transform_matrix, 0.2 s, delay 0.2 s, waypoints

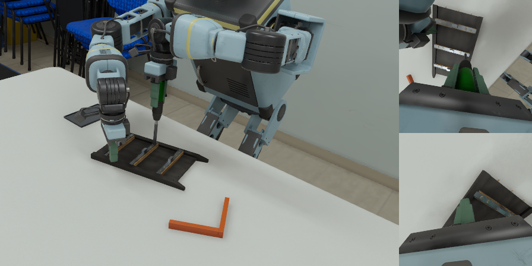R 592 9 790, -1 0 -100, -49 -87 0, 0. L 431 23 920, 12 3 -99, -96 -25 -13, 31. Base. Camera 1242 784 1461, -70 -51 -50, -63 77 8
right matrix: 0.874 -0.487 -0.006 0.592 -0.487 -0.874 -0.002 0.009 -0.004 0.005 -1.000 0.790; gripper: 0.000
left matrix: 0.253 -0.959 0.124 0.431 -0.968 -0.251 0.032 0.023 0.001 -0.128 -0.992 0.920; gripper: 0.031
base: 0.000 0.000 0.000

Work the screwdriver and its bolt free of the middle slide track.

right matrix: 0.874 -0.485 -0.008 0.593 -0.485 -0.875 -0.001 0.007 -0.007 0.005 -1.000 0.774
left matrix: 0.244 -0.948 0.202 0.422 -0.970 -0.239 0.049 0.020 0.002 -0.208 -0.978 0.919; gripper: 0.000
